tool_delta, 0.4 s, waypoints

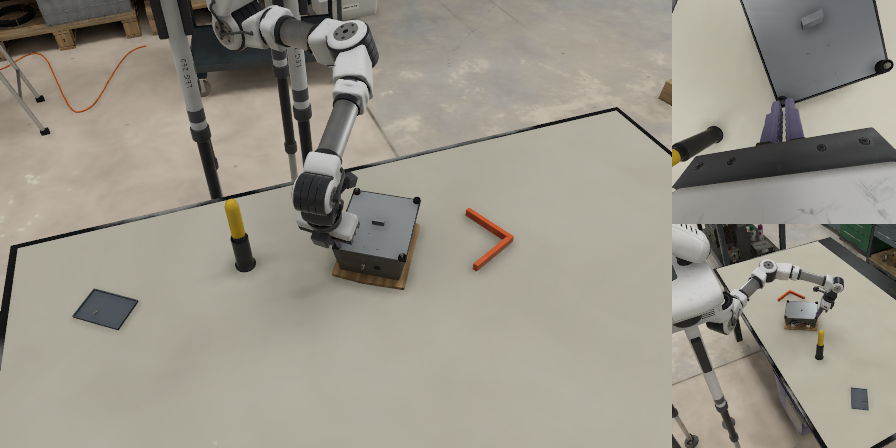R -31 833 765, 13 92 36, 92 2 -39, 6. Base. Camera 954, -3 72 70, 100 4 0

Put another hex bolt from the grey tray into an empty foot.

R499496501500500500494 B500500500
